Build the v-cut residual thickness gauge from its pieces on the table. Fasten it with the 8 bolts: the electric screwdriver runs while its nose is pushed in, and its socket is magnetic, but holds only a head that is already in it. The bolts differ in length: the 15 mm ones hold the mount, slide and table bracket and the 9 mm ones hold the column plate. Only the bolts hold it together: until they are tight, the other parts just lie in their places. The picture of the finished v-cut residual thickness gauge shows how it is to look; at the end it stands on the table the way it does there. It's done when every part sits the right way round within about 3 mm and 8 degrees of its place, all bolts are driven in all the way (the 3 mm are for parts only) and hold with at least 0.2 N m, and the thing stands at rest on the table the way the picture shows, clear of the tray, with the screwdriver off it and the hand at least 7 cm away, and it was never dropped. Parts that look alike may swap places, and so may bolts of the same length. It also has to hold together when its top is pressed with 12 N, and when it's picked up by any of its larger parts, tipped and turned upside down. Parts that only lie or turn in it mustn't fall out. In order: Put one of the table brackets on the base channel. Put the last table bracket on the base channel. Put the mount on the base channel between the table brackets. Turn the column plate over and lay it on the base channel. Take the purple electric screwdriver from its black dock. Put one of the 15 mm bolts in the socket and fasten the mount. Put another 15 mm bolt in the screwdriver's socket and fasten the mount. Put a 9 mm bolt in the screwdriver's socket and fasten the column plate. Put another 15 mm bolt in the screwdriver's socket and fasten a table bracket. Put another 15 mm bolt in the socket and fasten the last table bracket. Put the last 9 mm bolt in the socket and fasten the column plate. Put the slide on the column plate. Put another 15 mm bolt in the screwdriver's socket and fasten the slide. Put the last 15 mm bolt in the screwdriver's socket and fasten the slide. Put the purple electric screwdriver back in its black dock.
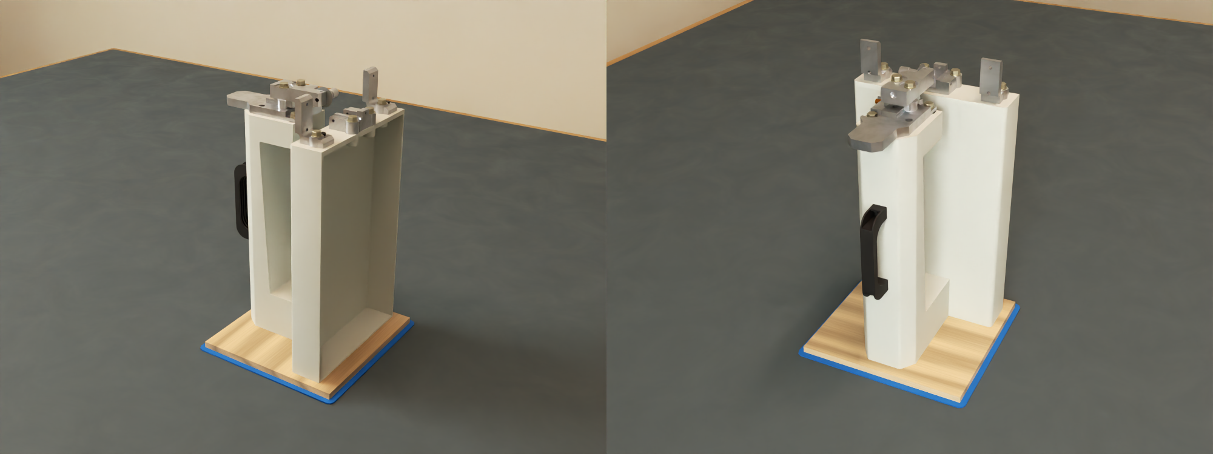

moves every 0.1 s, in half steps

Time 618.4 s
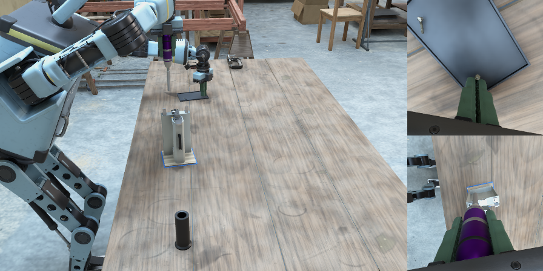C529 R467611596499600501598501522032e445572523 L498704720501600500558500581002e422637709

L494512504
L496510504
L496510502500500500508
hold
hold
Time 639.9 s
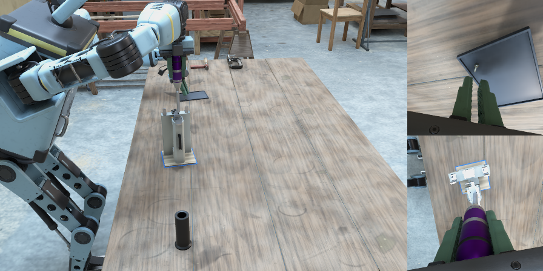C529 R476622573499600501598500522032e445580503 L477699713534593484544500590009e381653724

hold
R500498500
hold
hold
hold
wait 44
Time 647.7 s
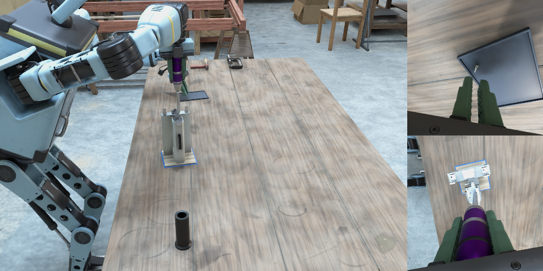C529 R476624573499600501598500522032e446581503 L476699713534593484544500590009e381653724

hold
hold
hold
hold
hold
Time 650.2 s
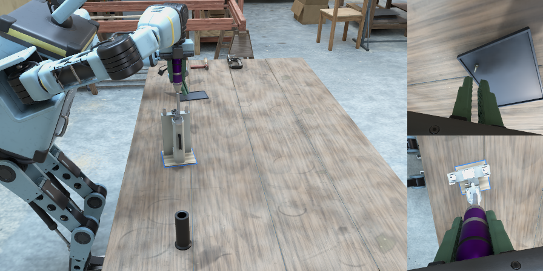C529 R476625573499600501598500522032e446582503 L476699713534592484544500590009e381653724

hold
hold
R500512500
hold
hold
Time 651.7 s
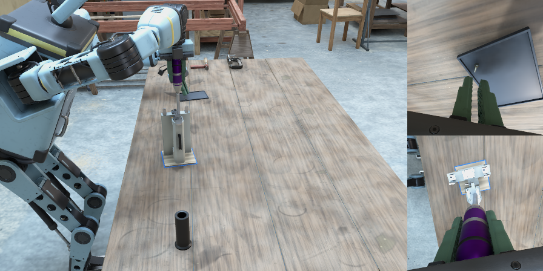C529 R476625573500600501598500522032e446582502 L476699713534592484544500590009e381653724

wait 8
R502510500
R502502500
R502492500
R502482500
R500472502
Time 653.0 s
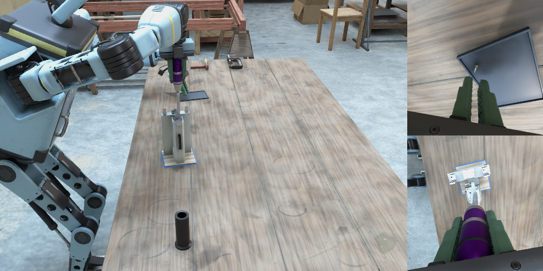C529 R477624573499600501598501522032e446581503 L476699713534593484544500590009e381653724

R496460508
R491464520
R482468543
R471474567
R467480577
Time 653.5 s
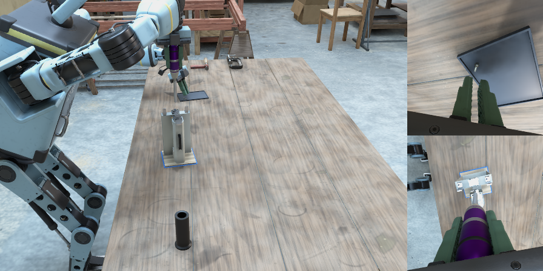C529 R474615580499600501598501522032e446576511 L477699713534593484544499590009e381653724

R467482575
R471486561e498480550
R478492543
R489496524
hold
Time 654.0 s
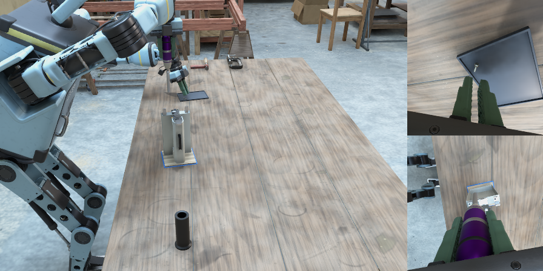C529 R467612596499600501598501522032e446573522 L476699713534593484544499590009e381653723

hold
hold
R498498500
hold
hold
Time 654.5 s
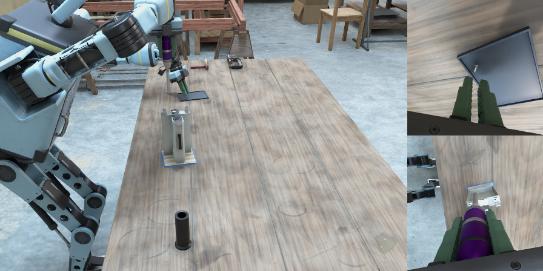C529 R466612596499600501598501522032e446573522 L476699713534593484544500590009e381653723

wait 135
L500502500500504500500
L498506498500510500500
L498510498500514500500
L498510496500518500500
L500510496500518500500
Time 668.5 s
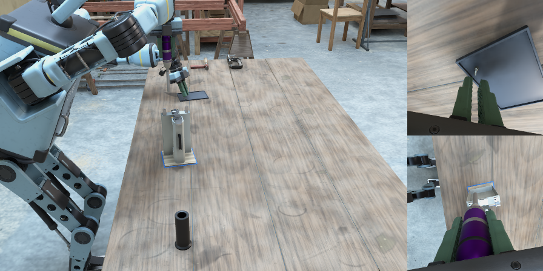C529 R466612596499600501598501522032e446573522 L476701712532593480553499585009e381653723

L498512498500516500500
L498512498500510500500
L500512500
R500498500 L500512500
L500512500
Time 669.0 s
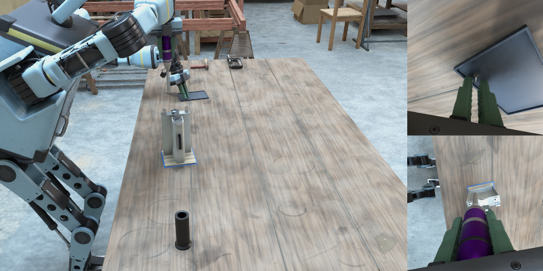C529 R466612596499600501598501522032e446573522 L476704712531593478559499580009e382654723

L500512500
L500508500
L500500500
hold
L500500500
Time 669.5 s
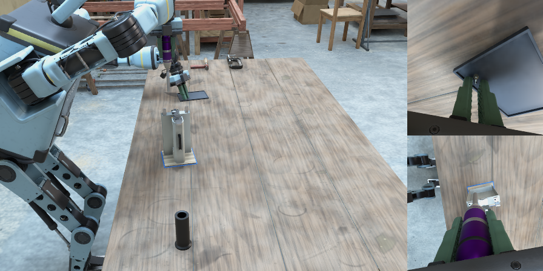C529 R466612596499600501598501522032e446573523 L476705712531593478559500580009e382654722

hold
hold
hold
hold
hold
hold
L500500500500500500491
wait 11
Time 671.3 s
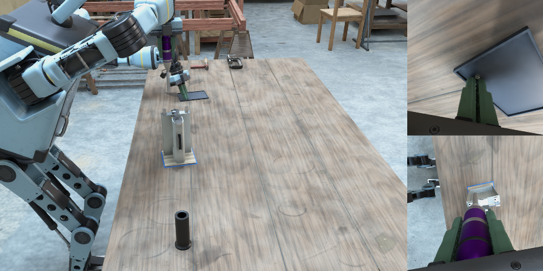C529 R466612596499600501598501522032e446573523 L476705712531593478559499580002e382654722

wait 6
L500502500500500500508
L500496500
L500488500
L500486502506500508500
L500492506513500519500
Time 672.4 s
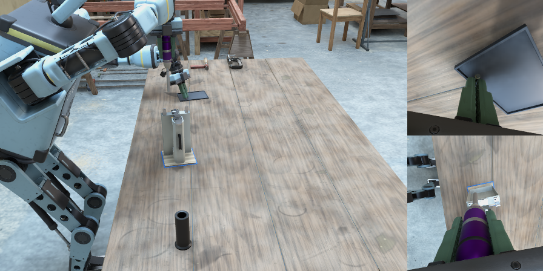C529 R466612596499600501598501522032e446573523 L476703712529594479559500580002e383653723

L500498508519500525500
L498502510521500529500
L498506510521500529500
L498506510521500527500
L498508506515500519500
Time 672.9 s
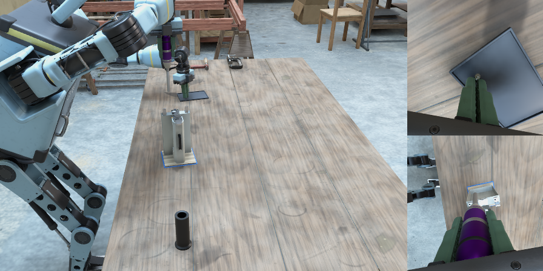C529 R466612596499600501598500522032e446573523 L476704714505600497559500580002e396652719

L498508502508500508500
L496510502
L494510506
L496510506500500500508
L498508502
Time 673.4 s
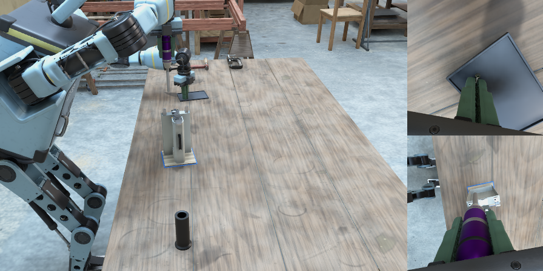C529 R466612596499600501598500522032e446573523 L475706715501600500559499580003e397652718

hold
hold
L498494500
L498482500
L499470488496508498500
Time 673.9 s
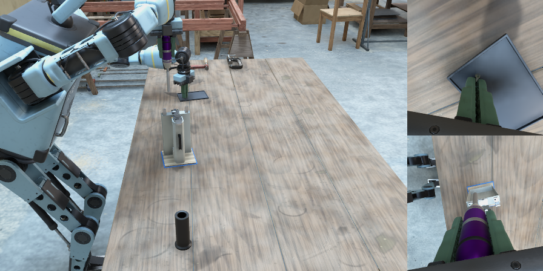C529 R466612596499600501598501522032e446573523 L474704715501600500560499580002e397651719

L497468472492518494500
L494468448488534490500
L491468424485552483500
L492466406483564477500
L492464402483572471500
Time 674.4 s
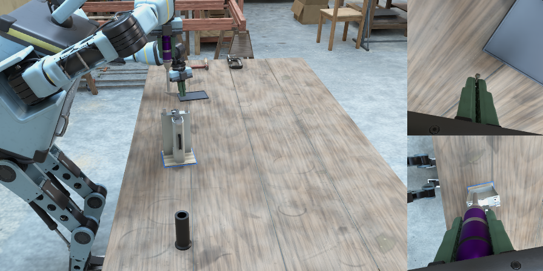C529 R466612596499600501598501522032e446573523 L473695697513598486588496548002e392650722

L494464402483574467500
L494466406486574463500
L494468412490572460500
L494466414492570456500
L494466416494568452500
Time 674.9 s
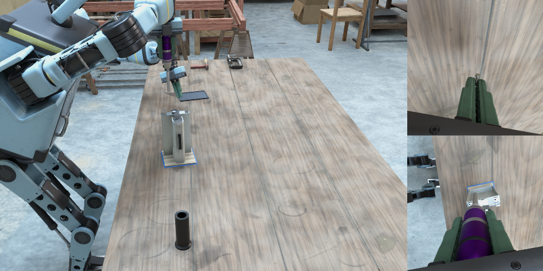C529 R466612596499600501598501522032e446573523 L471685673530588462592463486002e386651724

L493466418496566450500
L493466420500564446500
L491466420502560442500
L491466420505558440500
L491466420507554438500
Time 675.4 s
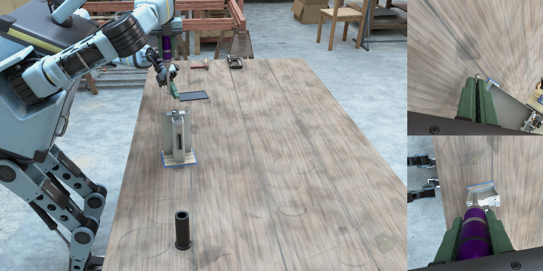C529 R466612596499600501598501522032e446573523 L469676651544569443540428444002e381653723

L493466420509550434500
L495464420509548432500
L493462418511544430500
L489462417513540428500
L486460413515536427500
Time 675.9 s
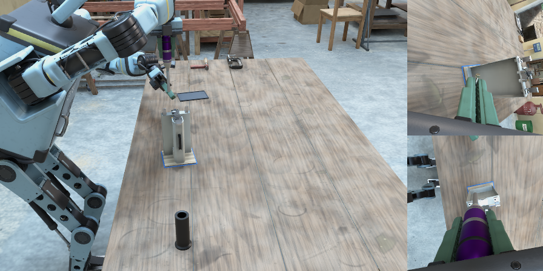C529 R466612596499600501598501522032e446573523 L467666629554544429467433433002e381660718

L486458411517530425500
L488456409517526423500
L490458405517522423500
L496460408517516431500
L500464414515512441500
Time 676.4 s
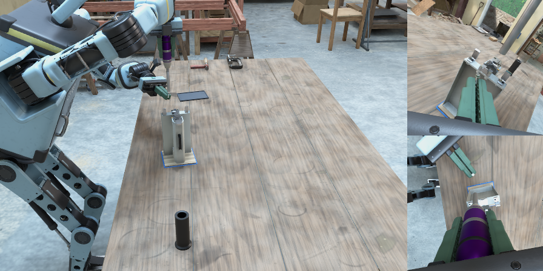C529 R466612596499600501598501522032e446573523 L464655604560517422424484438002e385672705

L507472430510508456500e534526449
L514482453505504474500
L513492475503502488500
L504498490
hold
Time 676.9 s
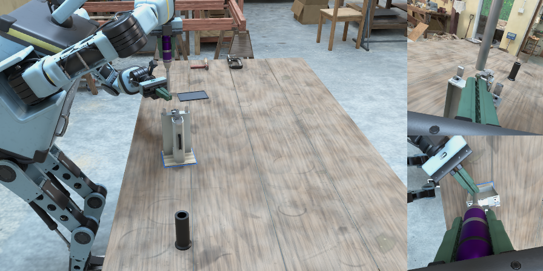C529 R466612596499600501598501522032e446573523 L467652595560509421420500440002e392677696

hold
hold
hold
hold
hold
L500498500
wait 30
R500502500
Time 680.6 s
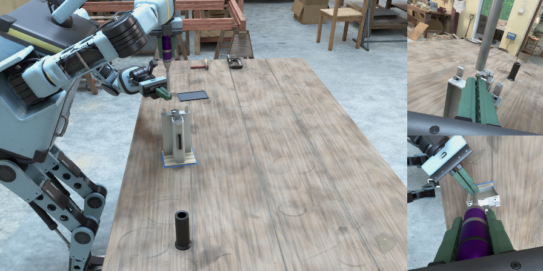C529 R466612596499600501598501522032e446573523 L467652595560509421420500440002e392677696

R500506498
R500508498
R500508498
R500510500
R500510500
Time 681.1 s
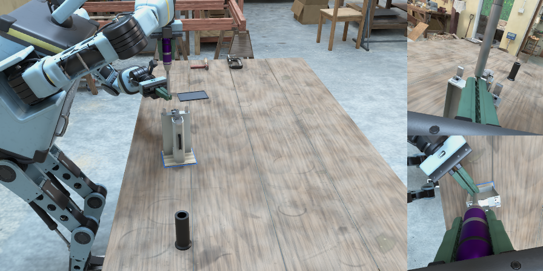C529 R466614596499600501598500522032e446574522 L467652595560510421420500440002e392677696

R500512500
R500516500
R500516500
R498514500
R498512500
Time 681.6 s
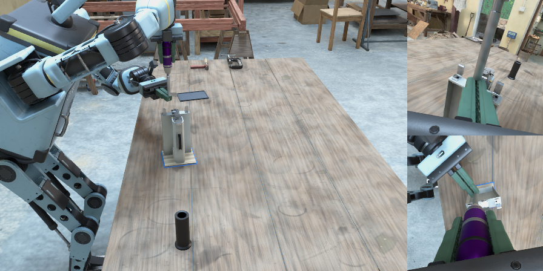C529 R466617596499600501598500522032e447575521 L467652595560510421420500440002e392676696

R500506500
R500498500 L500494500
R500498500500500500500 L500500500500500500500
hold
hold
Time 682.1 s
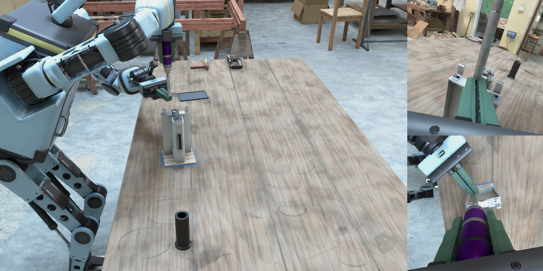C529 R466617596500600501598500522032e447575521 L467653595560511421420500440002e392676696

hold
hold
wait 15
L500498500500500500515
L500498500500500500507
hold
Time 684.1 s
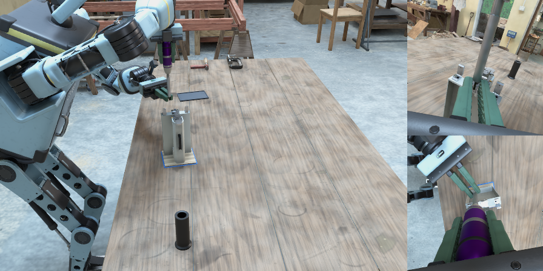C529 R466617596500600501598500522032e447575521 L467652595560511421420500440009e392676696

R500500500
L494500506
L485500515
L479500529502500502504
L478500541508500506500
R502496492 L482500553517500513508
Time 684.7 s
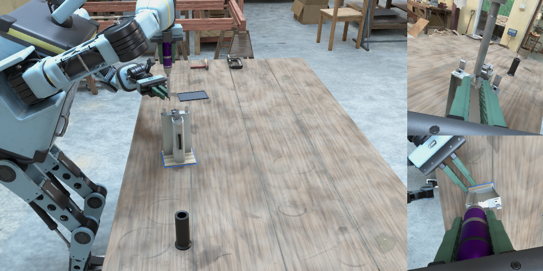C529 R467617596500600501598500522032e447575521 L463652601560514421420500440013e388673702

R507494476 L491496566529500521500
R514492453 L499494572537500528511e543408572
R523490431 L503492574541500532500
R525492423 L501494572543500534510
R521494429 L501494568543500532500
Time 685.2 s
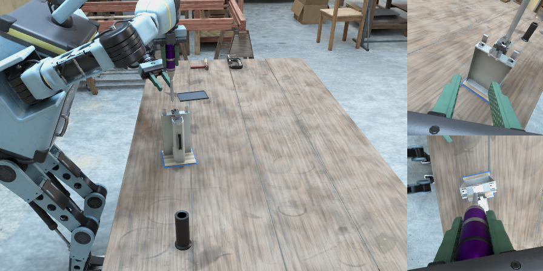C529 R471616582500600502598500522032e446577510 L462651620551552432420499439042e398652718

R516502447 L501494568543502532510
R509512468 L499492568543502534500
R505516484 L499492568543500534506
R500510494 L499492568543500532500
L499488570545500532500
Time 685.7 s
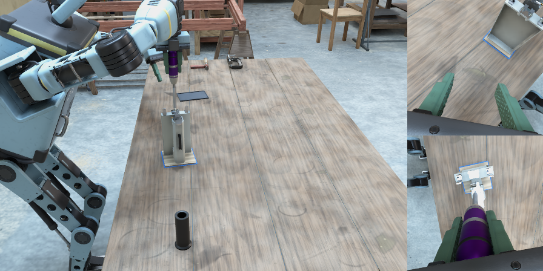C529 R473618574500600501598500522032e445579503 L462649636533584456420499439058e410637719

L497488574545500532500
L497486574541500532500e532442493
L499486572537500530500e520432503
L501486566531500523500e512436506
L500488554523500517500e506452506
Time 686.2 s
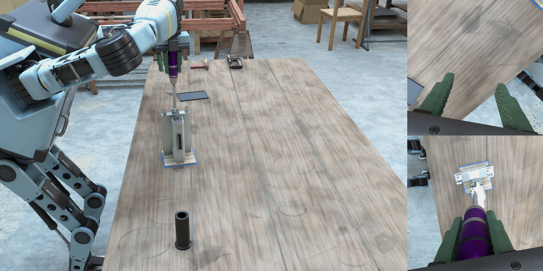C529 R473619574500600501598500522032e445579503 L461645657505600492421500439058e417621718

L498490536516500511500e502466504
L499494518
hold
hold
hold
hold
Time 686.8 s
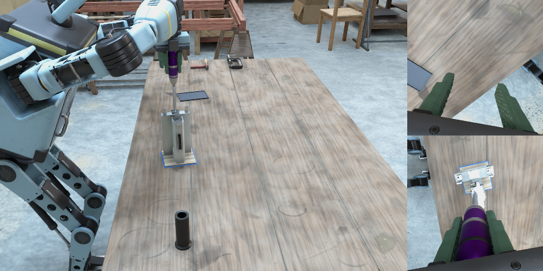C529 R473619574500600501598500522032e445579503 L461644662501600499421500439058e417617719

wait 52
R500500500
R502504500
R502506500
R500506500
hold
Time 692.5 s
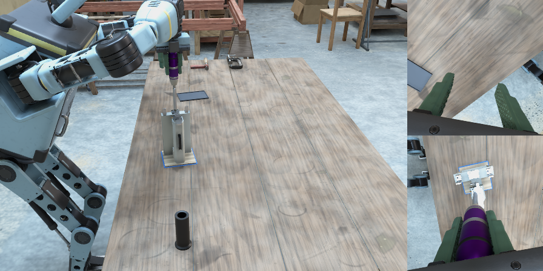C529 R473620574500600501598500522032e445580503 L461644662501600499421500439058e417617719

R500502500
R500502500
R500504500
R500504500
R500504500
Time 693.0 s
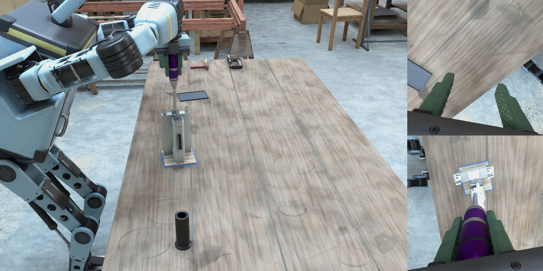C529 R473621574500600502598500522032e445580503 L461644662501600499421500439058e417617719

R500504500
R500504500
R500504500
R500506500
hold
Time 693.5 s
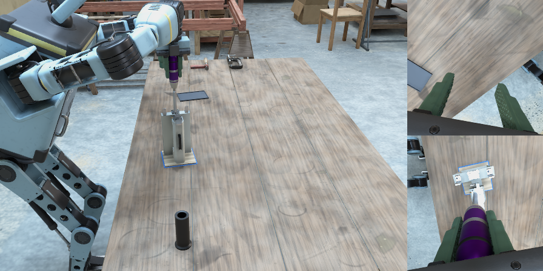C529 R473623574499600502598500522032e446581502 L461644662501600499421500439058e417617719

R500498500
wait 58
R500500500
R500502500
R500506498
R500510498
R500514500
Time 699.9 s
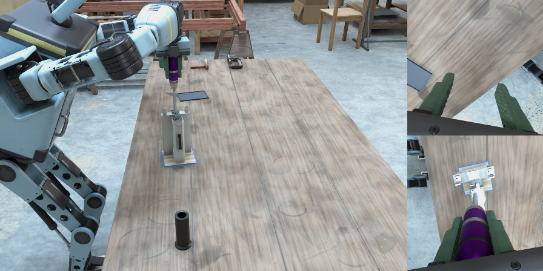C529 R473623574500600502598500522032e446582502 L461644662501600499421500439058e417617719

hold
hold
hold
R500510500
hold
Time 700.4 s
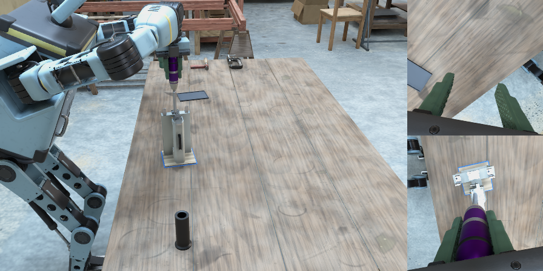C529 R473624574500600501598500522032e446582502 L461644662501600499421500439058e417617719

hold
R502510500
hold
hold
hold
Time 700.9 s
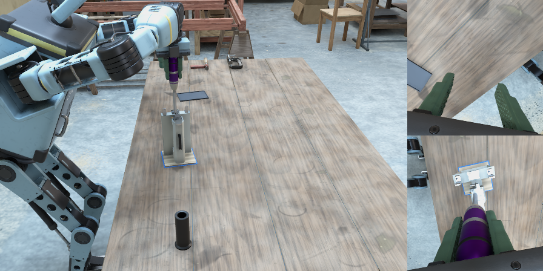C529 R473624574500600501598500522032e446582502 L461644662501600499421500439058e417617719

hold
R500510498
hold
R502510498
hold
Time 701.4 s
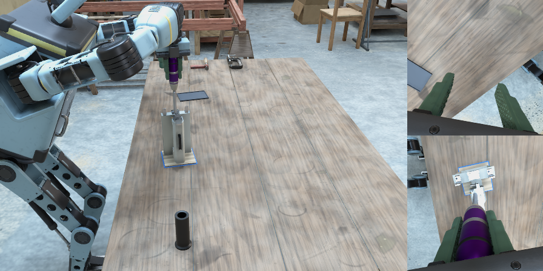C529 R473624574500600502598500522032e446582502 L461644662501600499421500439058e417617719

hold
R500510500
hold
hold
hold
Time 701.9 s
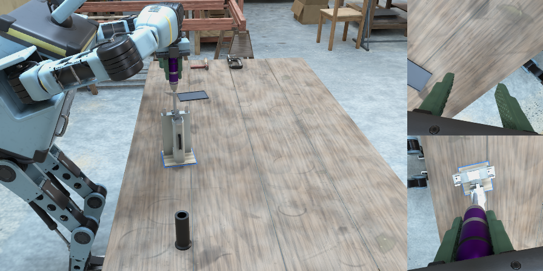C529 R473624574500600502598500522032e446582502 L461644662501600499421500439058e417617719

hold
hold
hold
R500510500
hold
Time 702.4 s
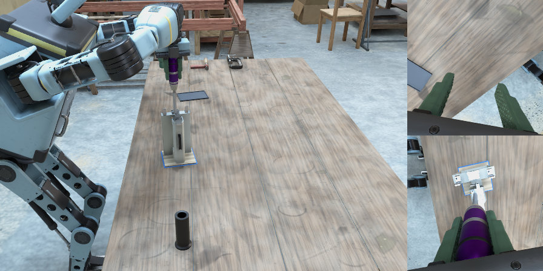C529 R473624574500600502598500522032e446582502 L461644662501600499421500439058e417617719

hold
hold
hold
hold
R502510500
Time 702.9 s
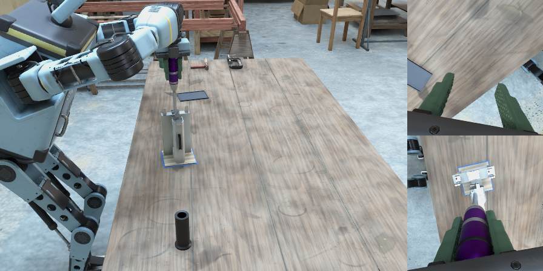C529 R473624574500600502598500522032e446582502 L461644662501600499421500439058e417617719

hold
R500510498
R500510498
hold
R502510500
